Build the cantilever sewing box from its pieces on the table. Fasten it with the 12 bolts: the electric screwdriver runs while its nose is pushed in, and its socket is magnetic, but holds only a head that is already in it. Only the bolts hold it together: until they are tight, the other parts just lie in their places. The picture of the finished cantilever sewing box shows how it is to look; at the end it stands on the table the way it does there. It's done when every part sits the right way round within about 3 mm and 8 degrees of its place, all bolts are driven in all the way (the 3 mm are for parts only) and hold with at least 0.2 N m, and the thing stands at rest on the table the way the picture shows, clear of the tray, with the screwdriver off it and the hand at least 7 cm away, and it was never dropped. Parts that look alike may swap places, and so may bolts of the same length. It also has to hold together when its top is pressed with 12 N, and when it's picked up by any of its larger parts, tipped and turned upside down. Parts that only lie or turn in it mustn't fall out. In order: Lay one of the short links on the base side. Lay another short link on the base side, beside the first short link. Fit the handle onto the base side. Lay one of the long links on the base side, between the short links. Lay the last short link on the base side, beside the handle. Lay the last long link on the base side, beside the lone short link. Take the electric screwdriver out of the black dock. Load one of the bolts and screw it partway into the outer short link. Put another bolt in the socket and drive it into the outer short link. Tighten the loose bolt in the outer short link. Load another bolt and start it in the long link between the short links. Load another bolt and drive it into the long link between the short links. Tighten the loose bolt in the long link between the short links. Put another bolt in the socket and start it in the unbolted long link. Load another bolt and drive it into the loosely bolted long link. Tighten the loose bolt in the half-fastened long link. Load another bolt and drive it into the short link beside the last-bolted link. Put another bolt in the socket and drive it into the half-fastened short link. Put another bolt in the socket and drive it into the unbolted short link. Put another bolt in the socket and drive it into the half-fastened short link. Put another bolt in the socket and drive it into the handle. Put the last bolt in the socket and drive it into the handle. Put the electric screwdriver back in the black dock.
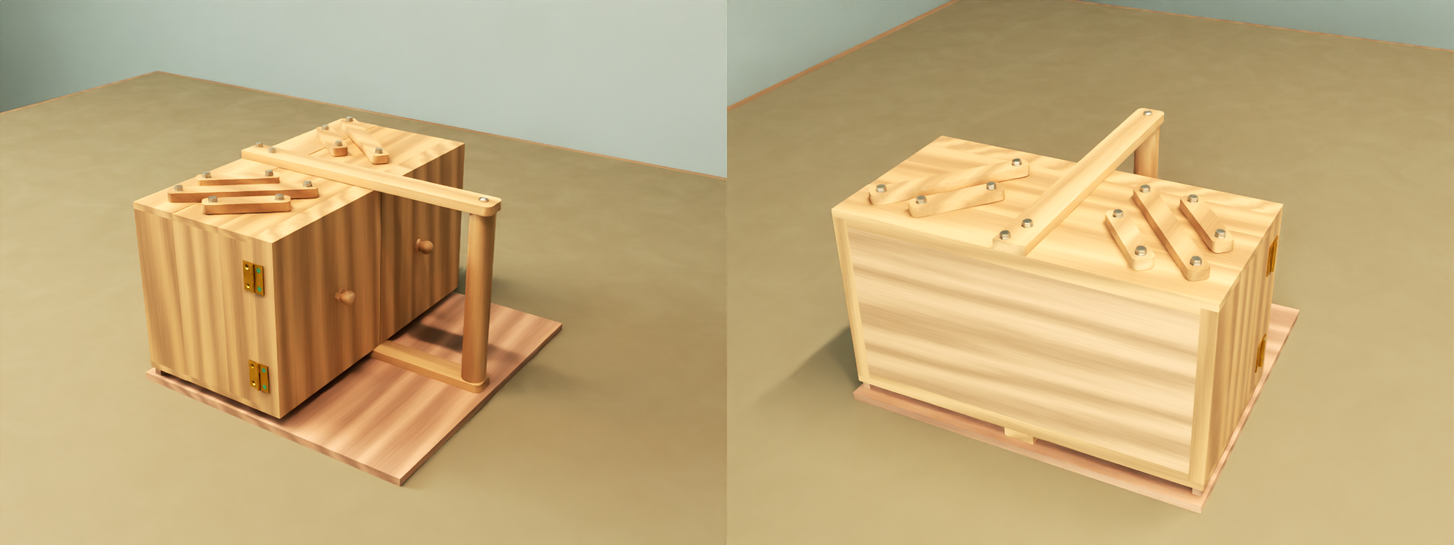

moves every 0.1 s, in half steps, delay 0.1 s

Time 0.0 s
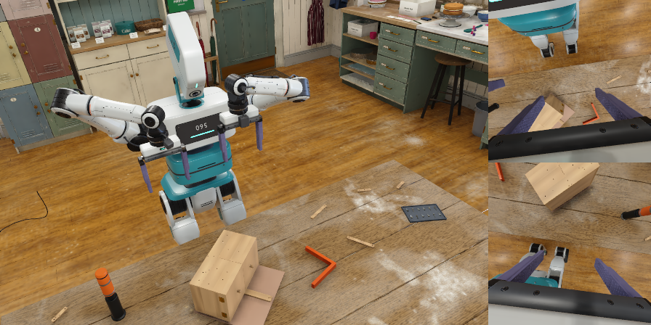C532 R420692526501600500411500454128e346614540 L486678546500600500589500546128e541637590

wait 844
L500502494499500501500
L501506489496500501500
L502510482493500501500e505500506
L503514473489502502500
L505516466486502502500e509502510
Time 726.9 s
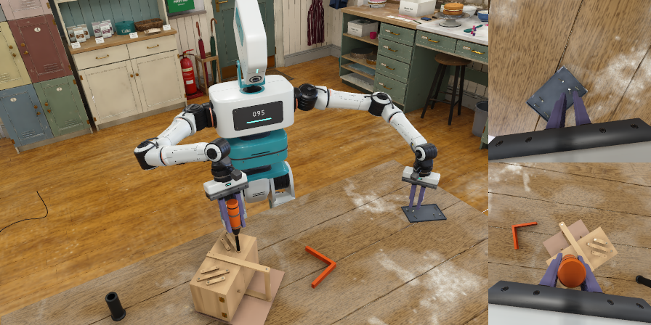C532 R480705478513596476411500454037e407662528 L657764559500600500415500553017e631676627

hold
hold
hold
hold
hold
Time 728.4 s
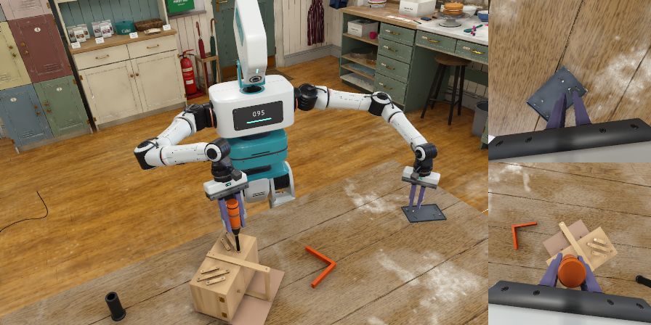C532 R480705478513596476411500454037e407662528 L657764559500600500415500553017e631676627

hold
hold
hold
hold
hold
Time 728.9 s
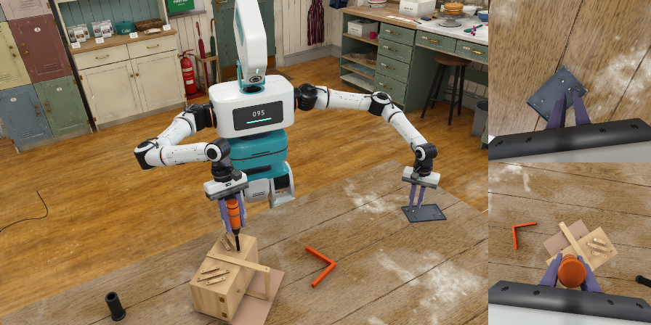C532 R480705478513596476411500454037e407662528 L657764559500600500415500553017e631676627

hold
hold
hold
hold
hold
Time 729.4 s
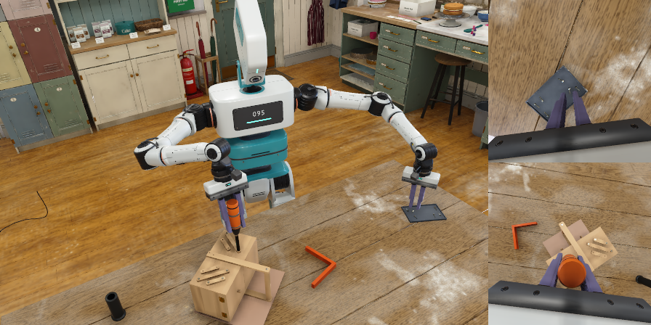C532 R480705478513596476411500454037e407662528 L657764559500600500415500553017e631676627

hold
hold
hold
hold
hold
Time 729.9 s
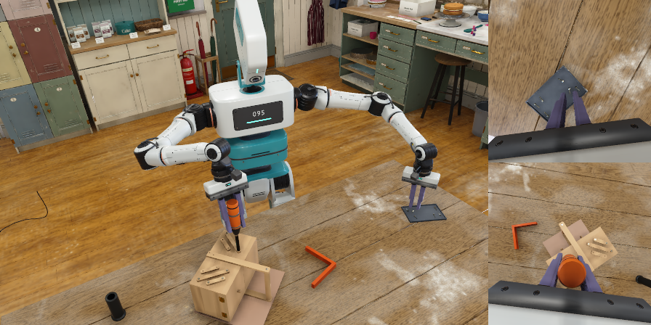C532 R480705478513596476411500454037e407662528 L657764559500600500415500553017e631676627

hold
hold
hold
hold
hold
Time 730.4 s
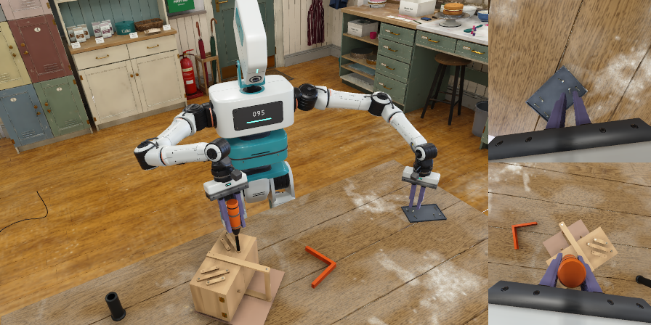C532 R480705478513596476411500454037e407662528 L657764559500600500415500553017e631676627

L500502500500500500492
L500504500
L499508499500502500500
L499512499500504500500
L500514500500504500500
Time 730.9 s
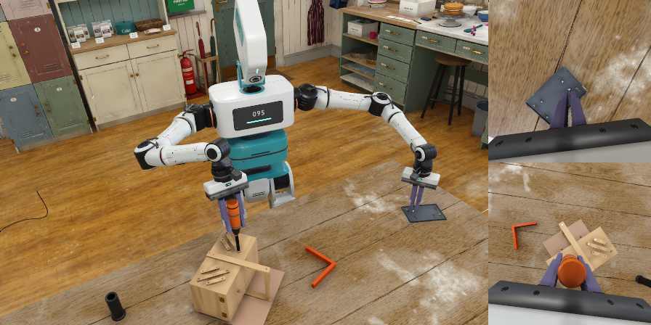C532 R480705478513596476411500454037e407662528 L657766559500600500416500554008e631676627

L500512500500504500500
L499510499
L499510499
L501510499
L501510499
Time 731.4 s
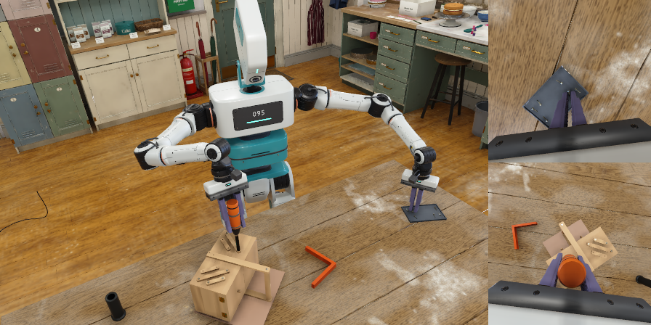C532 R480705478513596476411500454037e407662528 L657769559500600500417500556008e630677626

L500508500
L500508500
hold
L501502499
L500502500
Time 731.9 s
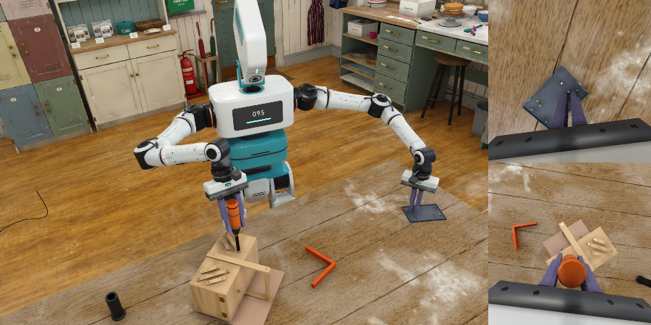C532 R480705478513596476411500454037e407662528 L657769559500600500417500556008e630677626

hold
hold
hold
hold
hold
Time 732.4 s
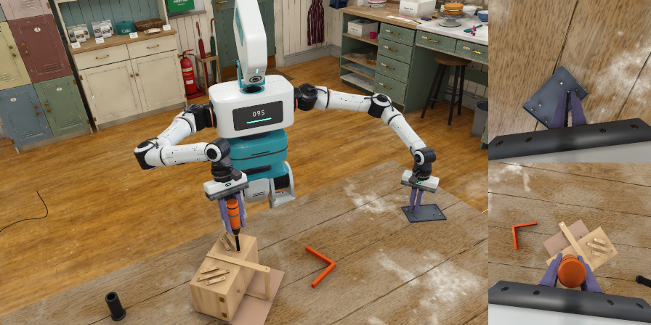C532 R480705478513596476411500454037e407662528 L657769559500600499417500556008e630677626

hold
hold
hold
hold
hold
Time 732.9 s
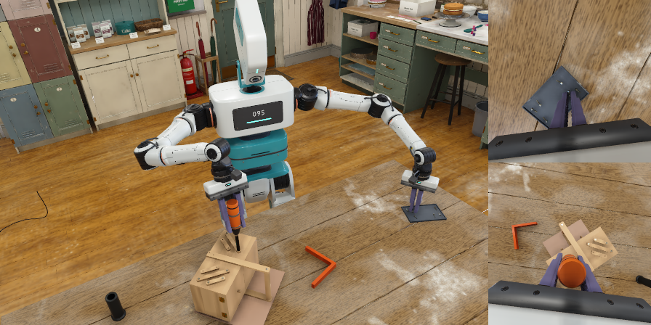C532 R480705478513596476411500454037e407662528 L657769559500600499417500556008e630677626

hold
hold
hold
hold
L499502499500500500492
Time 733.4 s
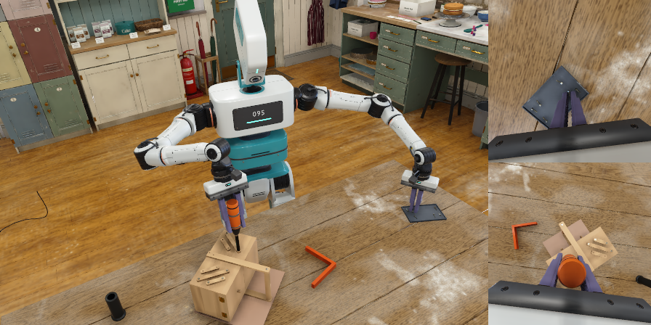C532 R480705478513596476411500454037e407662528 L657769559500600499417500556008e630677626

hold
hold
hold
hold
hold
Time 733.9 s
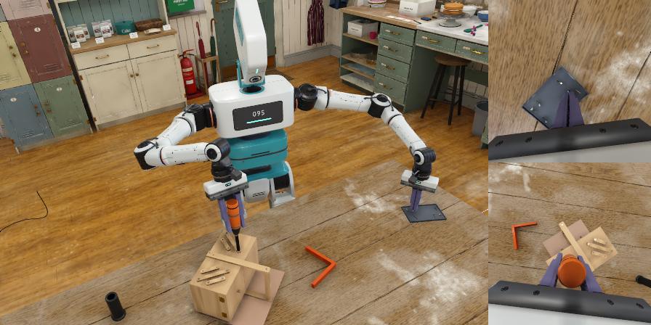C532 R480705478513596476411500454037e407662528 L657769559500600500417500556002e630677626

hold
hold
hold
hold
hold
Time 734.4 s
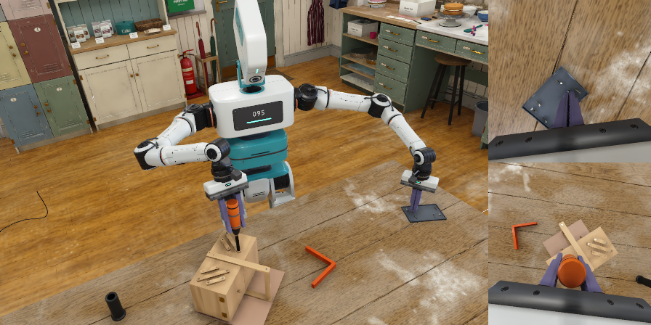C532 R480705478513596476411500454037e407662528 L657769559500600500417500556002e630677626

hold
hold
hold
hold
hold
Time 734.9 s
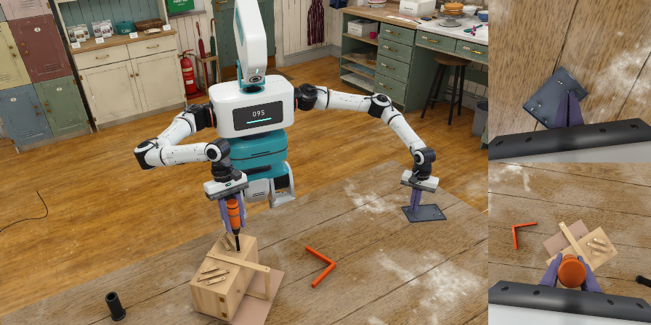C532 R480705478513596476411500454037e407662528 L657769559500600500417500556002e630677626

hold
hold
hold
hold
hold
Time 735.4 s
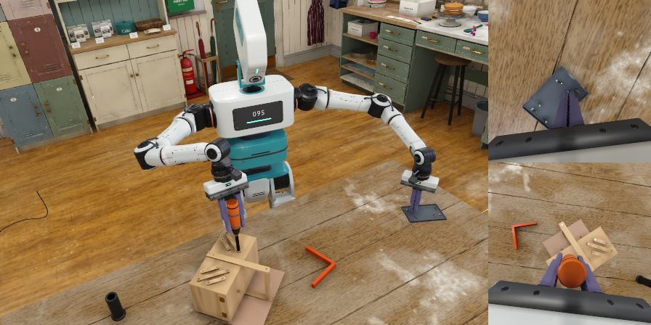C532 R480705478513596476411500454037e407662528 L657769559500600500417500556002e630677626

hold
hold
R499514499
hold
hold
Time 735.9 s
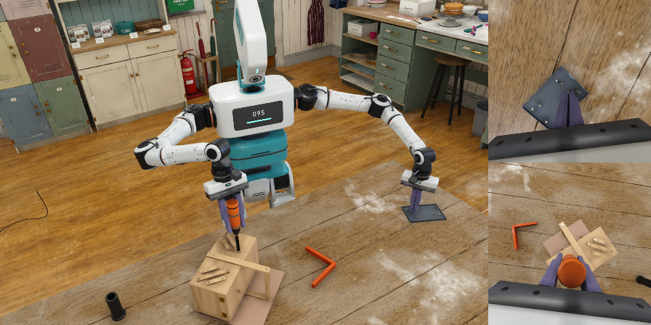C532 R480706478513596476411500454037e407662528 L657769559500600499417500556002e630677626

hold
hold
hold
hold
hold
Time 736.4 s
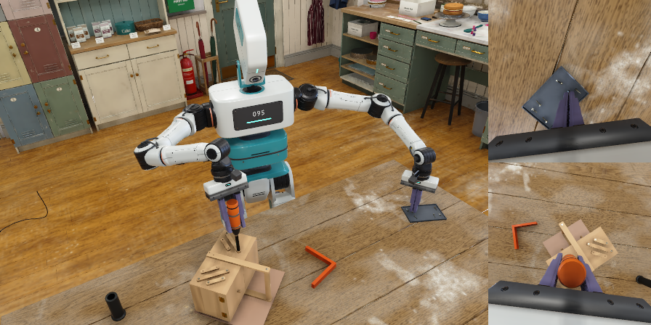C532 R480706478513596476411500454037e407662528 L657769559500600499417500556002e630677626

hold
hold
hold
hold
hold
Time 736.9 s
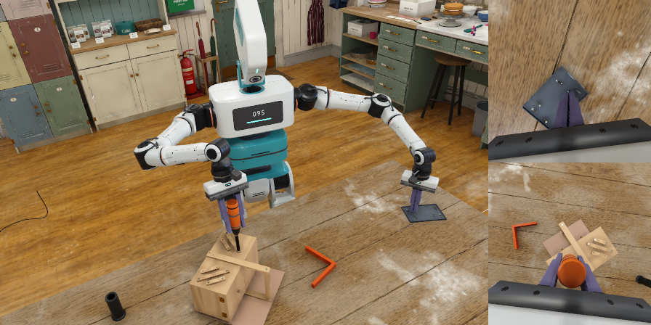C532 R480706478513596476411500454037e407662528 L657769559500600499417500556002e630677626

R500506500
R499496501
R499486501
R500478500 L501502499500500500500
R497462505
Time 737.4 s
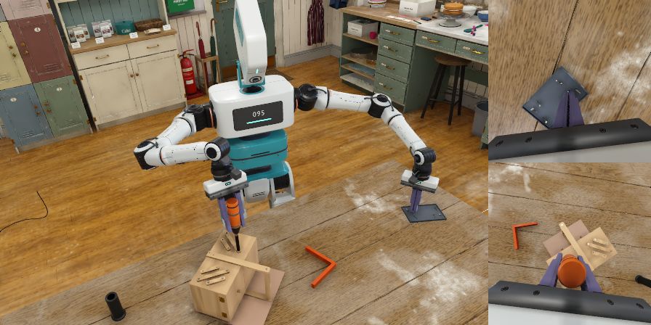C532 R480703478513596476411501454037e407661528 L657769559500600500417500556002e630677626

R494450514 L500502500500500500500
R484454530
R473462551 L500502500
R467472565
R468480566
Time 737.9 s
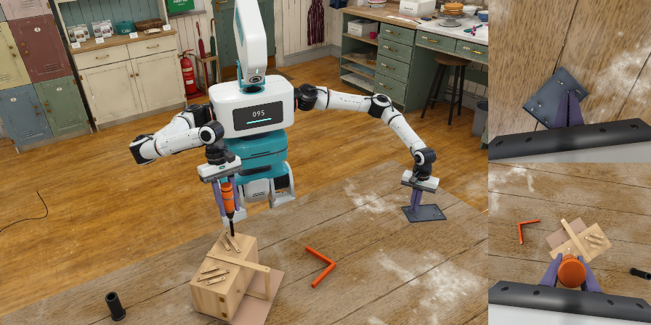C532 R474693489513596476411500454037e401657531 L657769559500600500417500556002e630677625

R474496555
R482514537
R490522522
R497520508
R501512501
